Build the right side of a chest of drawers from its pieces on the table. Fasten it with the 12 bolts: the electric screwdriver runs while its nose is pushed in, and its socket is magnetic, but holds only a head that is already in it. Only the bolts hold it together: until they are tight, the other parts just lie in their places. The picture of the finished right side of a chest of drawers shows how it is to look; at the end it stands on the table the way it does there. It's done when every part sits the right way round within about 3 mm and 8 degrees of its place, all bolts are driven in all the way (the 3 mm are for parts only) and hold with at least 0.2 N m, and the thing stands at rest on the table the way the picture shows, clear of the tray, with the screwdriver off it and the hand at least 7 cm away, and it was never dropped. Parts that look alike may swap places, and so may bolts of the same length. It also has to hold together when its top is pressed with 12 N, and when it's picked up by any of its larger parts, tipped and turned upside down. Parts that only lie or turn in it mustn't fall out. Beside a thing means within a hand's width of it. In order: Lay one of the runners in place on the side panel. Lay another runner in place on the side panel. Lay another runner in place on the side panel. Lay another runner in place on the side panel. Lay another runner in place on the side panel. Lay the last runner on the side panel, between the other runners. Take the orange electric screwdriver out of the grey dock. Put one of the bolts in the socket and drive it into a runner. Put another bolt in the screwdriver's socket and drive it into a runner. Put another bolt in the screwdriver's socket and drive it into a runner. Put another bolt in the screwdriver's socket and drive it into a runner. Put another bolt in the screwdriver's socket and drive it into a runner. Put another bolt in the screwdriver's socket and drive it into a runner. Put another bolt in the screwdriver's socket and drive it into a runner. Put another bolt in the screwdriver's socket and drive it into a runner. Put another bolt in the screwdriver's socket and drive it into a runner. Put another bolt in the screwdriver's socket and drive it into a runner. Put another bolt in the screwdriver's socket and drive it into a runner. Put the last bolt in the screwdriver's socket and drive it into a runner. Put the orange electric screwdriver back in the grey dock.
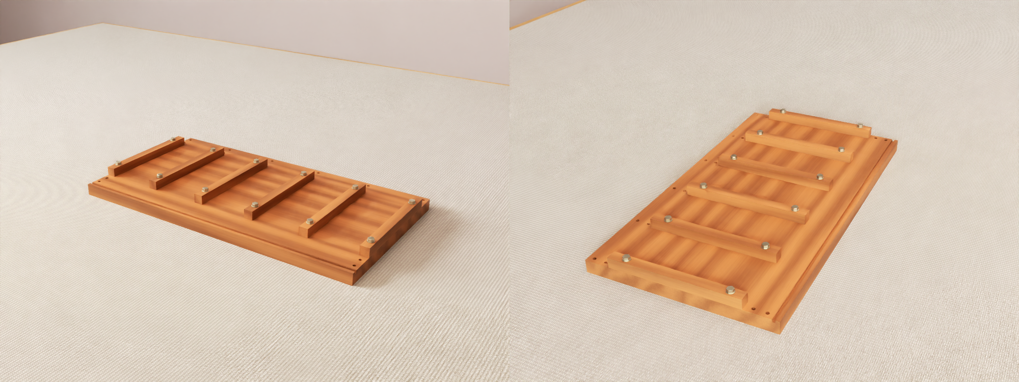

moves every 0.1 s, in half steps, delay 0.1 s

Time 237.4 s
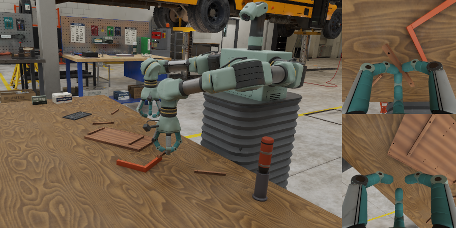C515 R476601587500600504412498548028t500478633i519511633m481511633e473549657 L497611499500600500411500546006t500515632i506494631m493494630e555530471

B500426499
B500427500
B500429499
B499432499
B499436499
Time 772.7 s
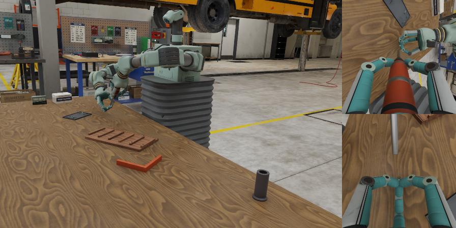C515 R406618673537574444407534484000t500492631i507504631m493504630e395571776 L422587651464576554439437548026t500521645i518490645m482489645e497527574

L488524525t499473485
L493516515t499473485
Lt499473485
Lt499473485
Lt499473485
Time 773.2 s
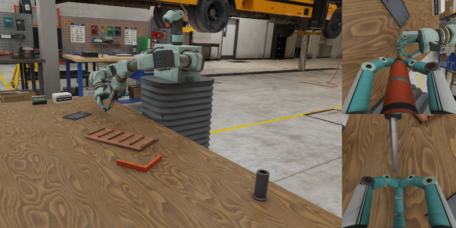C515 R406618673537574444407534484000t500492631i507504631m493504630e395571776 L419592656463575555439436547026t500521645i518490645m482489645e491530577

Lt499473485
Lt499473485
Lt499473485
Lt499473484m538517468
Lt499473484
Lt499473485
Lt499473485
Lt499473485
Lt499473484
Lt499473484
Lt499473485
Lt499473485
Lt499473485
Lt499473484
Lt499473484
Lt499473484
Lt499473485
Lt499473485
Lt499473484
Lt499473484
Lt499473484i464520471
Lt499473485
Lt499473485
Lt499473485
Lt499473484
Lt499473484
Lt499473485
Lt499474485
Lt499473485m538518468
Lt499473485
Lt499473484
Lt499473484
Lt499473484
Lt499473485
Lt499473485
Lt499473485
Lt499473484
Lt499473484
Lt499473484
Lt499473485
Lt499473485
hold
Lt499473484
Lt499473484
Lt499473484
Lt499473485
Lt499473485
hold
Lt499473484
Lt499473484
hold
L502496500t499473485
L498498502t499473485
L494500501
L490500503t499473484i464519471
L490500503t499473484
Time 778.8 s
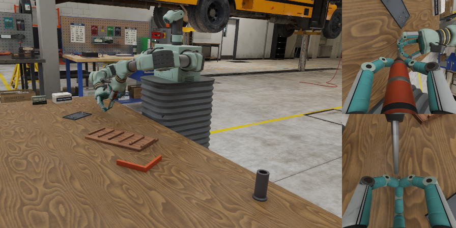C515 R406618673537574444407534484000t500492631i507504631m493504630e395571776 L419592656463575555439436547026t500521645i518490645m482489645e491531577

L494500503
R504494502 L496500502t499474485
Lt499474485
Lt499473485
R502496500
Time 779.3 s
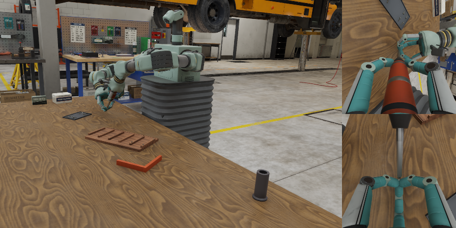C515 R406618673537574444407534484000t500492631i507504631m493504630e395571776 L417593656463575555439436547026t500521645i518490645m482490645e489532578

hold
hold
hold
hold
hold
hold
hold
hold
hold
hold
hold
hold
Li464520471
R502498500
hold
hold
hold
hold
hold
hold
hold
hold
hold
hold
hold
hold
L504494500
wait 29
L502498502
L501502506
hold
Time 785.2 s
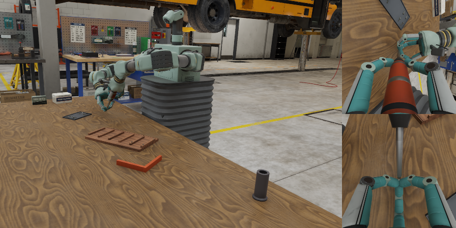C515 R406618673537574444407534484000t500492631i507504631m493504630e395571776 L417593656463575555439436547026t500521645i518490645m482489645e489531578

L501502506
hold
L502498502t499473484
Lt499473484
L502496500
L502494498
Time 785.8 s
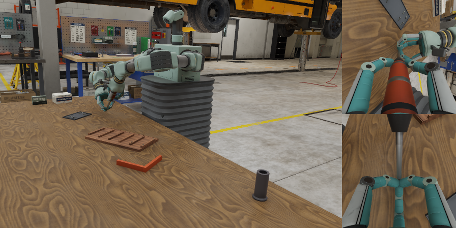C515 R406618673537574444407534484000t500492631i507504631m493504631e395571776 L416594657463575555439436547026t500521645i518490645m482489645e489532578

L504492498
L506490497
L506490495
L506490495
hold
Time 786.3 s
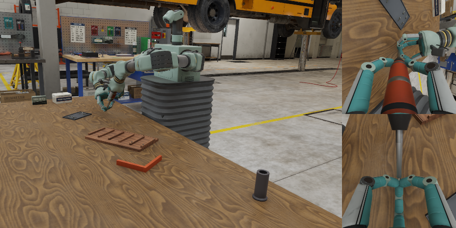C515 R406618673537574444407534484000t500492631i507504631m493504631e395571776 L417593656463575555439436547026t500521645i518490645m482489645e489532578

hold
hold
hold
hold
hold
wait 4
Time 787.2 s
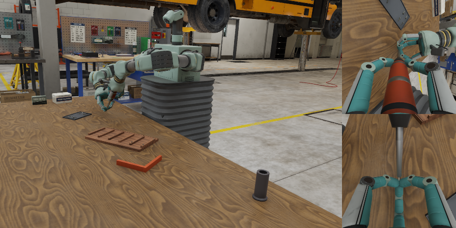C515 R406618673537574444407534484000t500492631i507504631m493504631e395571776 L417593656463575555439436547026t500521645i518490645m482489645e489532578

hold
hold
hold
hold
hold
hold
hold
Li464519471
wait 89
R502498500i498499499m502499499
Rt500501500i499500500m501500500 L502496502
Rt500499500i501501500m499501500 L502494502
Rt500496500i504502500m496502500
